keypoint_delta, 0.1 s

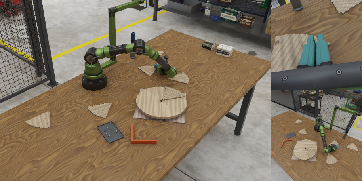R 167 1050 1847, -43 27 86, 90 0 44, 6. Camera 1079, 1 57 82, 100 -2 0

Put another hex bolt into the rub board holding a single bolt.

R499500501505502501497502497
